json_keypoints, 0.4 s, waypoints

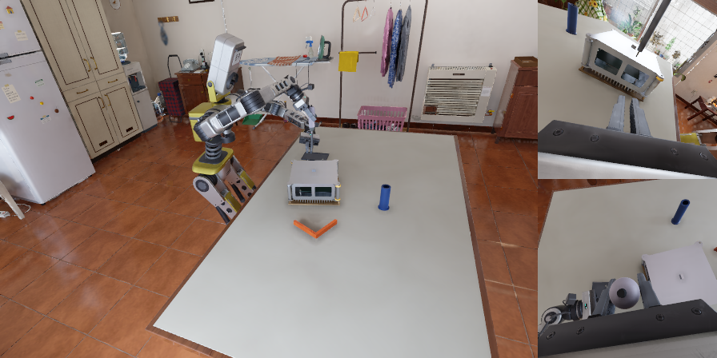R 507 41 322, 57 7 -82, 12 -99 0, 35. L 464 118 95, 16 -94 -30, -94 -23 24, 11. Base. Camera 768 -1410 873, -29 80 -52, 95 29 -9
{"right": {"points": [438.5, 32.7, 420.0, 503.6, 67.7, 321.5, 510.1, 13.5, 321.7]}, "left": {"points": [444.9, 230.8, 131.4, 449.3, 114.5, 98.7, 478.2, 121.6, 91.5]}, "base": [0.0, 0.0, 0.000]}

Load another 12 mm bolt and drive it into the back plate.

{"right": {"points": [516.2, 0.2, 421.4, 580.5, 30.9, 323.3, 587.5, -3.2, 323.3]}, "left": {"points": [440.7, 225.7, 169.5, 472.5, 124.6, 111.1, 493.0, 143.2, 98.1]}, "base": [-0.2, 0.0, 0.001]}
